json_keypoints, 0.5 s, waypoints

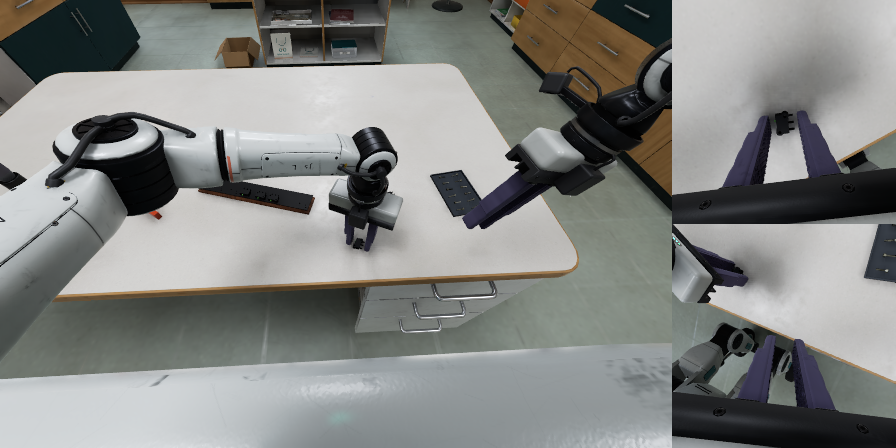R 380 -263 167, 0 33 -94, 17 -93 -33, 22. L 434 -72 15, 0 0 -100, -43 -90 0, 33. Base. Camera 141 -4 529, 56 -3 -83, -5 -100 0
{"right": {"points": [379.6, -302.8, 280.6, 376.1, -243.8, 174.2, 383.1, -282.6, 160.6]}, "left": {"points": [433.8, -72.0, 134.8, 422.3, -96.2, 14.8, 445.4, -48.1, 14.7]}, "base": [0.0, 0.0, 0.000]}

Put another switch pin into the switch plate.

{"right": {"points": [380.0, -302.5, 280.2, 375.9, -243.4, 173.8, 383.0, -282.2, 160.2]}, "left": {"points": [433.7, -71.9, 134.9, 429.3, -81.3, 14.9, 438.1, -62.9, 14.9]}}
